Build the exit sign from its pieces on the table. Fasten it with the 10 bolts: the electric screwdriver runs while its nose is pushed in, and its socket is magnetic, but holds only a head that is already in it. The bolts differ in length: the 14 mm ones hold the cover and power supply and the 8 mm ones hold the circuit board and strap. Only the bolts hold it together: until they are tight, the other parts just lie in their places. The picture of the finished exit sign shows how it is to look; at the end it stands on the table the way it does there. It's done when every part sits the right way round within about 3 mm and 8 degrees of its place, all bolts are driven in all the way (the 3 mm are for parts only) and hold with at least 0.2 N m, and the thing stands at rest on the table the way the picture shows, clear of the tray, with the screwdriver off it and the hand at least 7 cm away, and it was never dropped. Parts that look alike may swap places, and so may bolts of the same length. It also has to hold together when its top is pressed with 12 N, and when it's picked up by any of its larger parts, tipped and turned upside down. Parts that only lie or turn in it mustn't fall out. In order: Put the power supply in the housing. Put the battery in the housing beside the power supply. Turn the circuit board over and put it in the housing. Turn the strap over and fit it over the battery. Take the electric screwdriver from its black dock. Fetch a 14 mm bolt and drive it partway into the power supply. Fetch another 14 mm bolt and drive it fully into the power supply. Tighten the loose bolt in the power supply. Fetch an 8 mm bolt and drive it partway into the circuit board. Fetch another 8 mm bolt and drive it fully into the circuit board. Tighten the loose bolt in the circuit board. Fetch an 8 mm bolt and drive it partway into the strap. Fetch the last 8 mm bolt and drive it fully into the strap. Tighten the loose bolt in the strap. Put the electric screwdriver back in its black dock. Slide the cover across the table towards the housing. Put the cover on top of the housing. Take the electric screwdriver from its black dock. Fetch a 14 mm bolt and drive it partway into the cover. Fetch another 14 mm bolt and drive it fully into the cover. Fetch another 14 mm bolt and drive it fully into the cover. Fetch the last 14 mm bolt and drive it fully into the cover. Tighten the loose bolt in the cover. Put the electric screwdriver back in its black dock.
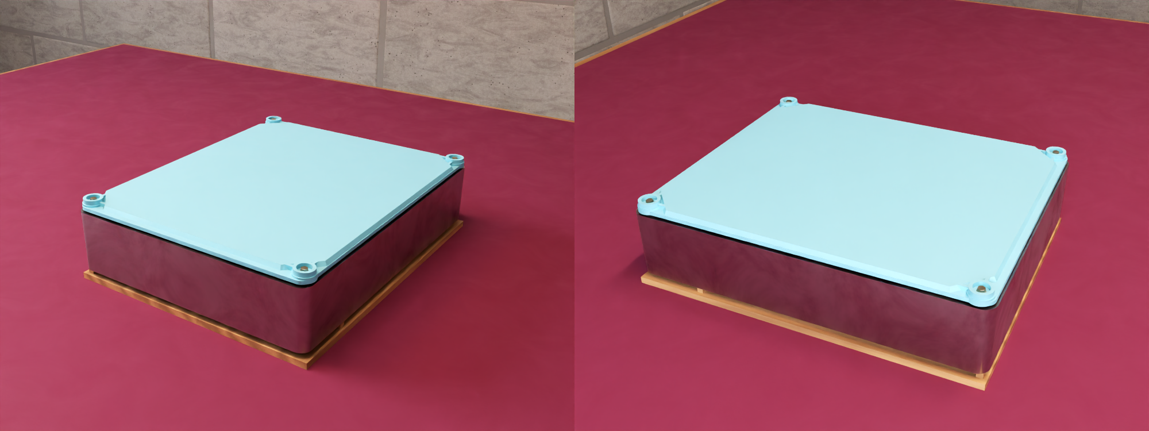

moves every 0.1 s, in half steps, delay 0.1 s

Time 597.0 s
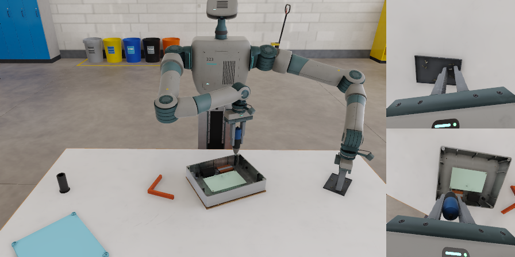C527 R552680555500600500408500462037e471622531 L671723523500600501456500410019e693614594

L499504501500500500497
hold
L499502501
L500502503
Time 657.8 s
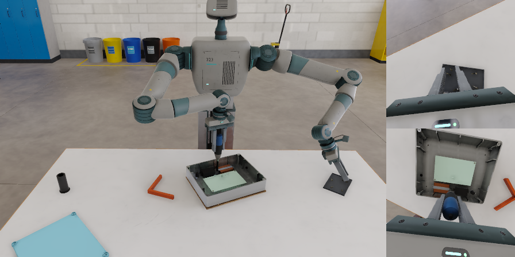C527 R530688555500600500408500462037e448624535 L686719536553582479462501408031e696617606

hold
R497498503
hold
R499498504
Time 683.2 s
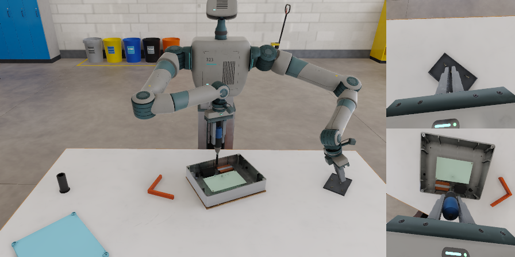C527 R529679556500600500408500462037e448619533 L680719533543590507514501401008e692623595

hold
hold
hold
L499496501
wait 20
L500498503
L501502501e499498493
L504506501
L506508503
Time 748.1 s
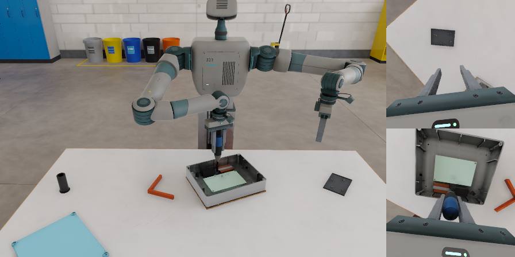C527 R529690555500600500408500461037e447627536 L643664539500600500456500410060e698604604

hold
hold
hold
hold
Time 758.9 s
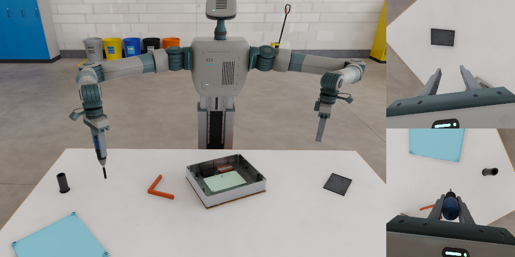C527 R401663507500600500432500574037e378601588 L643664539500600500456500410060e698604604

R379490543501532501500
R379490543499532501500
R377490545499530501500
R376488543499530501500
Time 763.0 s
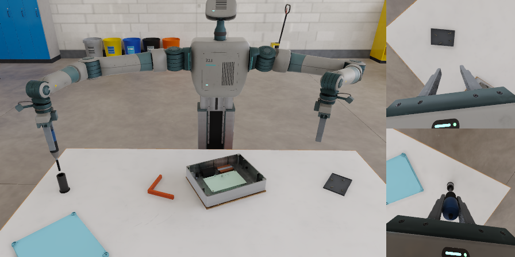C527 R345667525500600500475500597037e372599605 L643664539500600500456500410060e698604604

R501590501
R501582501
R503560503
R503540503
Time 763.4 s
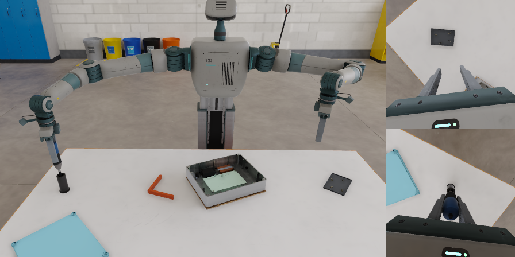C527 R345683524500600500475500597037e372603604 L643664539500600500456500410060e698604604

R503520503
R503508503
R503502503
hold
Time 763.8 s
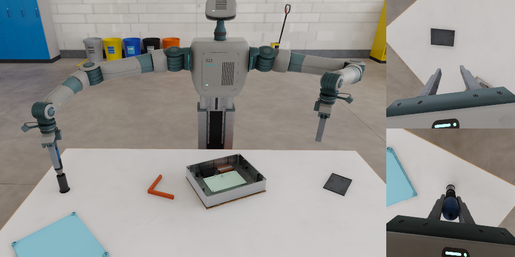C527 R345689524500600500475500597037e373605603 L643664539500600500456500410060e698604604

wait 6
R501494501
hold
hold
hold
R503496503
R503498503
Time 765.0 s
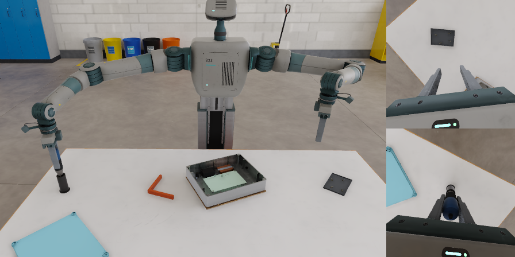C527 R345690524500600500475500597037e373606603 L643664539500600500456500410060e698604604

R503500503
R503500503
R501500501
R501502501
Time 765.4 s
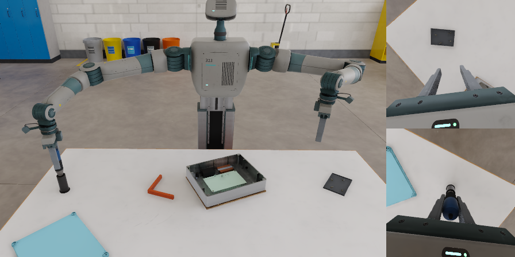C527 R345690525500600500475500597037e373606603 L643664539500600500456500410060e698604604

R501504501
R503504503
R501502504
R501500504
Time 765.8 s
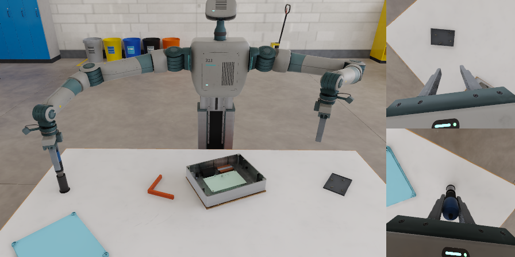C527 R345692524500600500475500597037e373606603 L643664539500600500456500410060e698604604

R500500503
R501500501
R501500501
R501502501
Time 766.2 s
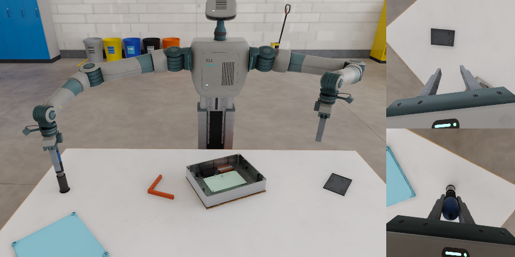C527 R345693525500600500475500597037e373607603 L643664539500600500456500410060e698604604

R500502503
R500504503
R501496501
hold
hold
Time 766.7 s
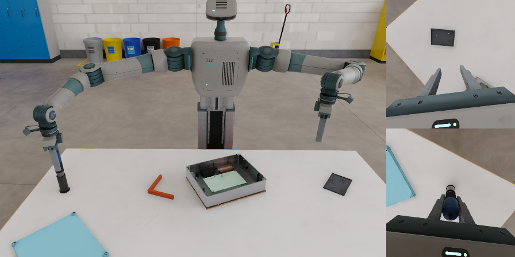C527 R345693525500600500475500597037e373607602 L643664539500600500456500410060e698604604

hold
hold
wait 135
R501498501500500500525
hold
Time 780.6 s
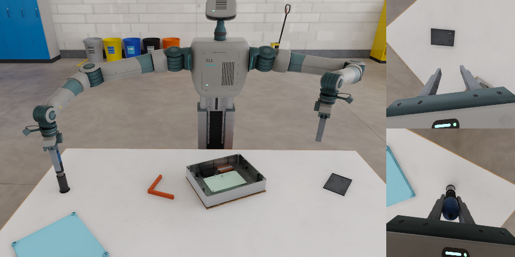C527 R345693525500600500475500597037e373607602 L643664539500600500456500410060e698604604

hold
hold
R500484503
R500460503
R500428503
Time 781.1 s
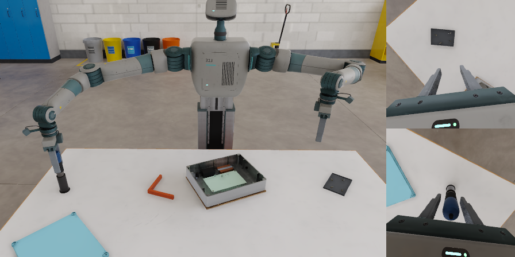C527 R345693524500600500475500597062e373607602 L643664539500600500456500410060e698604604

R500400503
R500384503
R500376503
R501380501
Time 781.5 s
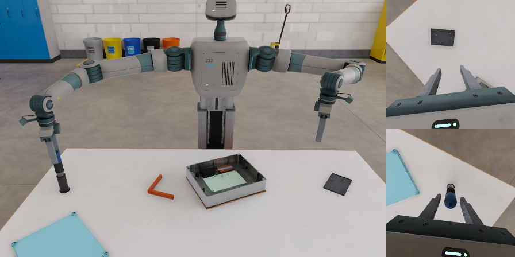C527 R344678525500600500475500597062e372602605 L643664539500600500456500410060e698604604

R503388500
R504412501
R504448501
hold
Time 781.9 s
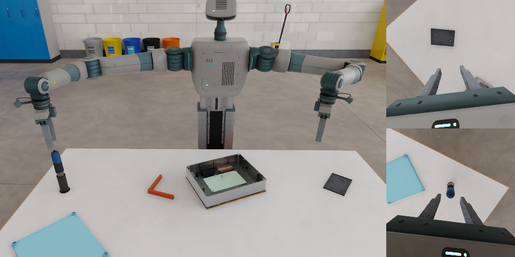C527 R345660524500600500475500597062e372598605 L643664539500600500456500410060e698604604

hold
R500498503
hold
hold
B500499502
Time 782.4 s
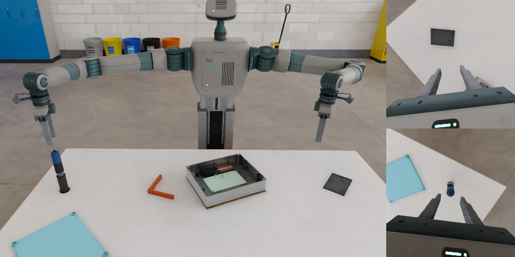C527 R345657524500600500475500597062e372597605 L643664539500600500456500410060e698604604

B498493510
B495483522
B493473535
B492464547
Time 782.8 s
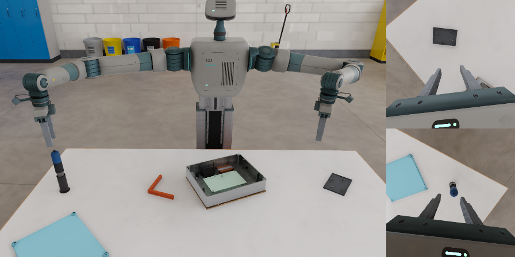C527 R347657519500600500472500596062e370597601 L644665543499600501459500409060e696604610

B490457557
B489451565
B488447571
B488444575
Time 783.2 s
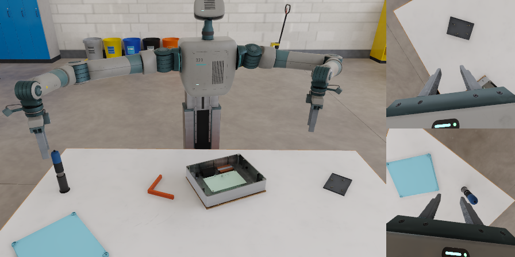C527 R352657494500600500457500590062e363597578 L642664567500600500475500403060e683604641

B488443576
B488444574
B489448569
B490453563
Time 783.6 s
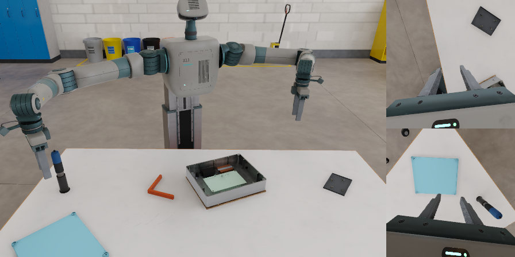C527 R367657461500600500437500578062e359598545 L633664597500600500497500400060e657604679

B491460554
B492468544
B494477531
B497487518
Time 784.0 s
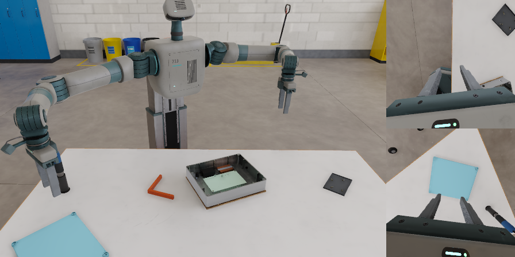C527 R383658440500600501425500567062e361598521 L622664618500600500514500401060e632604703

hold
hold
hold
hold
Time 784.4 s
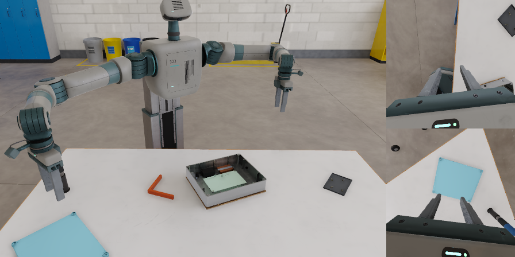C527 R386657436500600500423500564062e362597517 L620664622500600500517500401060e627604707

hold
hold
hold
hold
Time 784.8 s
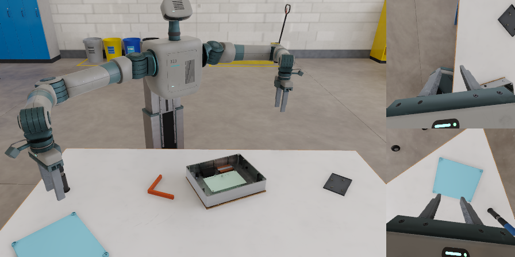C527 R386657436500600500423500564062e362597517 L620664622500600500517500401060e627604707

hold
hold
hold
hold
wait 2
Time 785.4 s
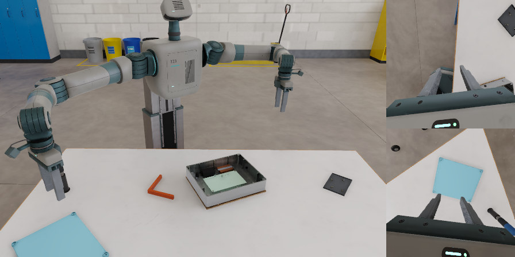C527 R386657436500600500423500564062e362597517 L620664622500600500517500401060e627604707

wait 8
R500498503500500500540
R490510496497500503540
R476530487492502509526
R457554475485504516500
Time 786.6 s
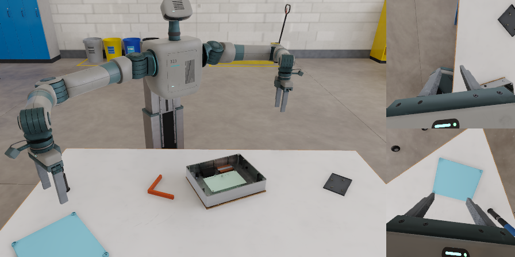C527 R386658436499600500423500564102e362598517 L620664622500600500517500401060e627604707

R443574466480506520500
R433586459476506524500
R429592458473506524500
R426594458472506526500
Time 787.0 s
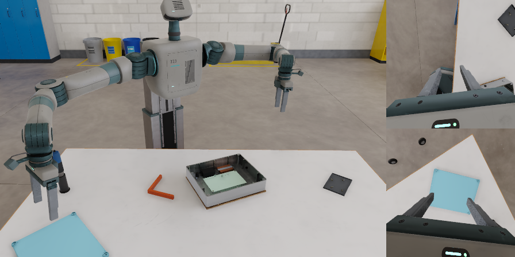C527 R376671430487599489426498567106e361600518 L620664622500600500517500401060e627604707

R425594457472506526500
R423594458472504526500
R422596457472504526500
R423596458472504526500
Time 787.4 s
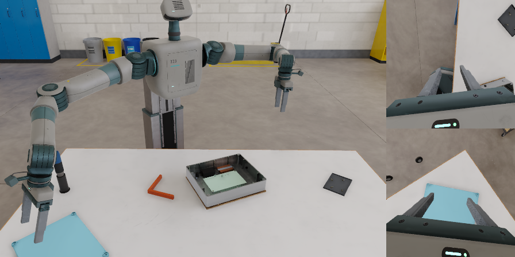C527 R364688422473593475428498570106e360605519 L620664622500600500517500401060e627604707

R426594461470506524500
R433588465473504521500
R445580471476504519500
R460564478483502514500
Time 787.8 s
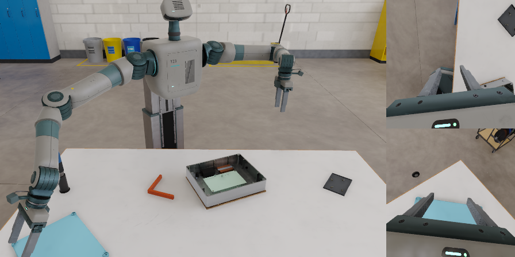C527 R352704415460584462431499572106e364612517 L620664622500600500517500401060e627604707

R479544487
R490526496
R496514501497500503500
hold
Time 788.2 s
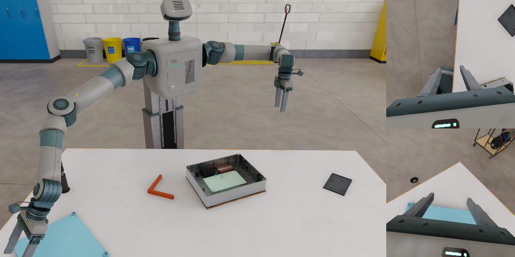C527 R348712413456579458431500573106e368619516 L620664622500600500517500401060e627604707

hold
hold
R501498501
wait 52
R500500503
R500504503
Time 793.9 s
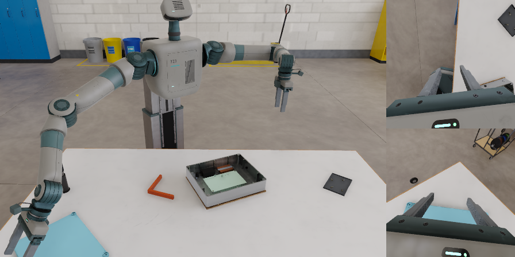C527 R348713413455579458431500573106e368620516 L620664622500600500517500401060e627604707

R500508503
R500510503
R499510504
R499510504
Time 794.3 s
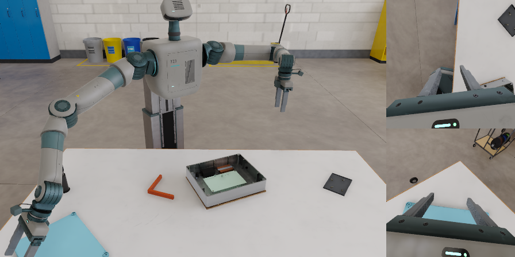C527 R348714413455579458431500573106e369620515 L620664622500600500517500401060e627604707

R499512504
R500512506
R501512504
R500512503
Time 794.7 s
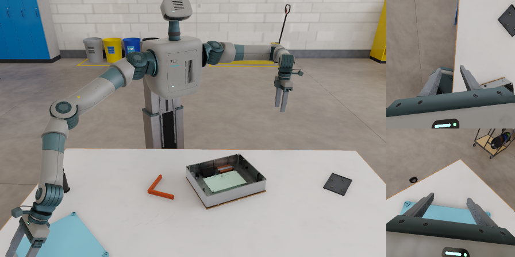C527 R348716413455579458431500573106e370622515 L620664622500600500517500401060e627604707

R500512503
R500512503e513504493
R501512504
R500510503
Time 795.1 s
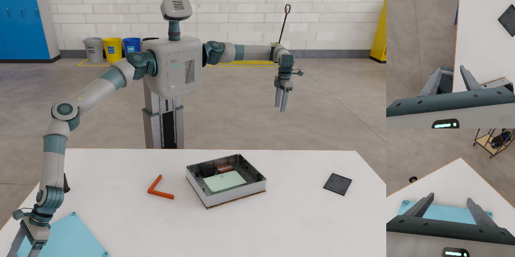C527 R348719413455579458431500573106e371623515 L620664622500600500517500401060e627604707

R500510503
R499510501
R500508503
R501506501
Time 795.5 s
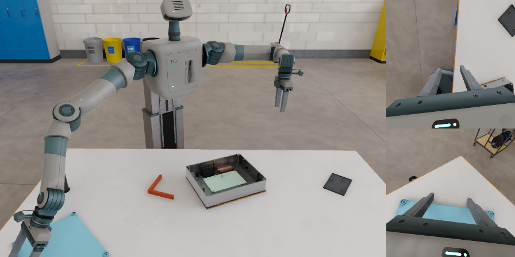C527 R348721413455579458431500573106e373624514 L620664622500600500517500401060e627604707

R501504501
R501502501
R500502503
hold
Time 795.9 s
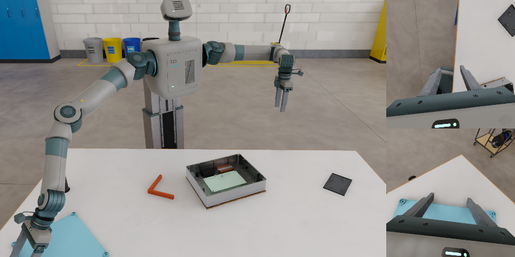C527 R348723413455579458431500573106e373625514 L620664622500600500517500401060e627604707

R500500503
R500500503
hold
R501500501
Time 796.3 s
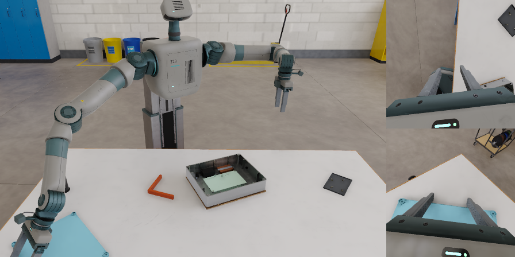C527 R348723413455579458431500573106e374625514 L620664622500600500517500401060e627604707

R501500501
R501502501
hold
R499502501
